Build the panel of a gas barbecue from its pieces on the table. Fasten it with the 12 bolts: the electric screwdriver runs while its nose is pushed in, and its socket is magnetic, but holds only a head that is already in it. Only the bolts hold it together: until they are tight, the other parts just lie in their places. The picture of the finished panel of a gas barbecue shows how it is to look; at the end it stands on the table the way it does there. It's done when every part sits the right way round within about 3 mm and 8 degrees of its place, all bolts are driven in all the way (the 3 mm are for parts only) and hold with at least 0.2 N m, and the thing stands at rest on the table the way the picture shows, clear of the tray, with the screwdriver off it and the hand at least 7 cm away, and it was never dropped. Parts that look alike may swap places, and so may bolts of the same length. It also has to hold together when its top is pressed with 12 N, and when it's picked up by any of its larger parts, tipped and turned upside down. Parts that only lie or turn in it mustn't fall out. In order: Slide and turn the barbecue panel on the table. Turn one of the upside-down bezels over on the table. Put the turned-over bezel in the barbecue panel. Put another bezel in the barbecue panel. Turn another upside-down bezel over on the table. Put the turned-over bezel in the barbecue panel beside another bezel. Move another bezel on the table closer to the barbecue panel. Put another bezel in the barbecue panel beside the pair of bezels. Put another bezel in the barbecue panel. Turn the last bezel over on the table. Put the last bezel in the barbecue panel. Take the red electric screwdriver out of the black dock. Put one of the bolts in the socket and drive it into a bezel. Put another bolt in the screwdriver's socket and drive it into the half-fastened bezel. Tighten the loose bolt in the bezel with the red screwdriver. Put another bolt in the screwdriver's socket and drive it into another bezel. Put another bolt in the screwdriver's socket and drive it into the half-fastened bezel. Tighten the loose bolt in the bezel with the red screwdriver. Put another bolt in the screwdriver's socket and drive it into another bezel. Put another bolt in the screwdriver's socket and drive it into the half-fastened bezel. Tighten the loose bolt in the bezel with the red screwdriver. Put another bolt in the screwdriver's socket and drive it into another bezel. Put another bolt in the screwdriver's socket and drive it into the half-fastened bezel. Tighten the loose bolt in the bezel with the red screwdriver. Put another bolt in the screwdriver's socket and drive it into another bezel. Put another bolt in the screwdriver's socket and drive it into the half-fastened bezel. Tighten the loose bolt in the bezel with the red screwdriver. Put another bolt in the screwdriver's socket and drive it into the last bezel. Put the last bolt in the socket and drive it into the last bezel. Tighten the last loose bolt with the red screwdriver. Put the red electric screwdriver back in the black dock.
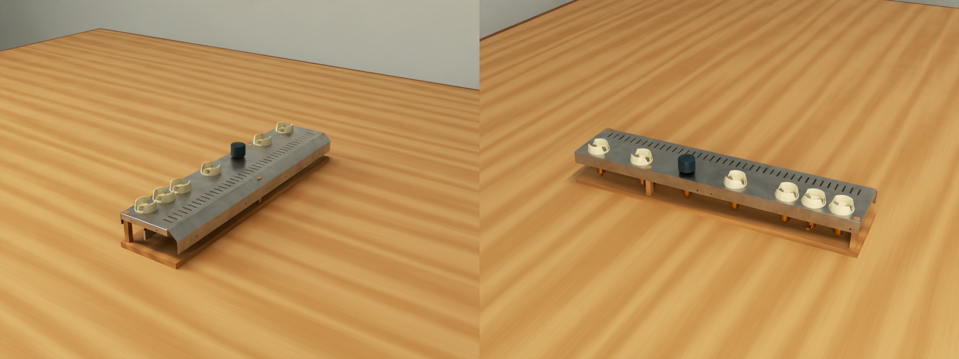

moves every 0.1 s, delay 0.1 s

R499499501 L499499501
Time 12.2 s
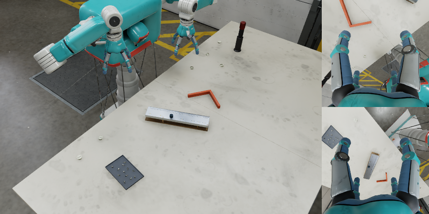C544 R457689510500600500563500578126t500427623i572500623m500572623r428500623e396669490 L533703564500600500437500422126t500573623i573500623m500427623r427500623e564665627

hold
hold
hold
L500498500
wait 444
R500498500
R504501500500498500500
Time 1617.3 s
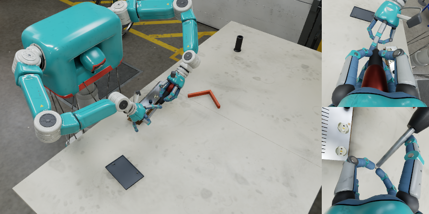C544 R489753489554579529547501412007t500490610i579500620m500510610r422500621e402703432 L508732505443562447426433501022t500519621i518500622m500483622r482500621e530670599

Ri498500501 L510486511t499478486i470506479m495529479r533505476
L506491507t499478486i470506479m495529479r533505476
Ri501500500r499500499 Lt499478486i470506479m495529479r533505476
Rt500499501i505500497r495500497 Lt499478486i470506479m495529479r533505476
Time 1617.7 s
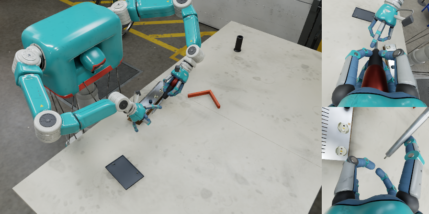C544 R489753489554579529547501412007t500490610i578500620m500510610r422500621e402703432 L512728509443562447426433501022t500519621i518500622m500483622r482500621e530668603

Ri507500496r493500496 Lt499478486i470506479m495529479r533505476
Ri509500495m500501501r491500495 L499497501t499478486i470506479m495529479r533505476
Ri508500495r490500494 Lt499478486i470506479m495529479r533505476
Ri508500495r490500493 Lt499478486i470506479m495529479r533505476
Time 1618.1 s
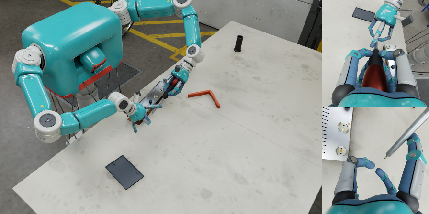C544 R489753489554579529547501412008t500489611i584500617m500510610r416500617e402703432 L512728508443562447426433501022t500519621i518500622m500483622r482500621e530668603

Ri507500495r493500494 Lt499478486i470506479m495529479r533505476
Ri506500495r495500496 Lt499478486i470506479m495529479r533505476
Ri504500496 Lt499478486i470506479m495529479r533505476
Lt499478486i470506479m495529479r533505476
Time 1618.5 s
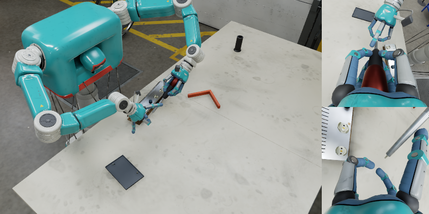C544 R489753489554579529547501412009t500489611i593500611m500511611r407500612e402703432 L512728508443562447426433501022t500519621i518500622m500483622r482500621e530668603

Lt499478486i470506479m495529479r533505476
Ri501500500 Lt499478486i470506479m495529479r533505476
Rr499500499 Lt499478486i470506479m495529479r533505476
Lt499478486i470506479m495529479r533505476
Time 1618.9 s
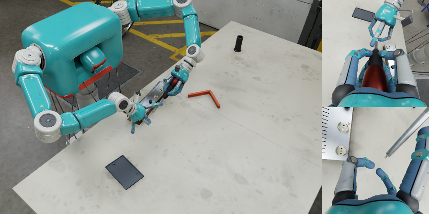C544 R489753489554579529547501412009t500489611i596500608m500511611r405500610e402703432 L512728508443562447426433501022t500519621i518500622m500483622r482500621e530667603

Rr499500499 Lt499478486i470505479m495529479r533505476
Rr498500498 Lt499478486i470505479m495529479r533505476
Lt499478486i470505479m496529479r533505476
Lt499478486i470505479m496529479r533505476
Lt499478486i470505479m496529479r533505476
Lt499478486i470505479m496529479r533505476
Lt499478486i470505479m496529479r533505476
Lt499478486i470505479m496529479r533505476
Lt499478486i470505479m496529479r533505476
Ri500500499 Lt499478486i470505479m496529479r533505476
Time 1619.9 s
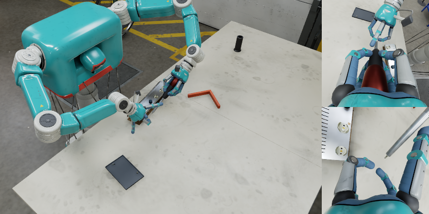C544 R489753489554579529547501412009t500489611i596500609m500511611r405500610e402703432 L512728508443562447426433501022t500519621i518500622m500483622r482500621e530668603

Lt499478486i470505479m496529479r533505476
Ri501500499 Lt499478486i470505479m496529479r533505476
Ri502500498 Lt499478486i470505479m496529479r533505476
Ri502500498 Lt499478486i470505479m496529479r533505476
Ri503500497 Lt499478486i470505479m496529479r533505476
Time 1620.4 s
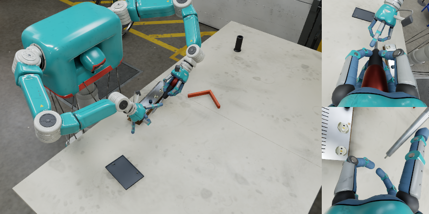C544 R489753489554579529547501412009t500489611i594500611m500511611r405500610e402703432 L512728508443562447426433501022t500519621i518500622m500483622r482500621e530668603

Lt499478486i470505479m496529479r533505476
Lt499478486i470505479m496529479r533505476
Lt499478486i470505479m496529479r533505476
Lt499478486i470505479m496529479r533505476
Lt499478486i470505479m496529479r533505476
Lt499478486i470505479m496529479r533505476
Lt499478486i470505479m496529479r533505476
Lt499478486i470505479m496529479r533505476
Lt499478486i470505479m496529479r533505476
Lt499478486i470505479m496529479r533505476
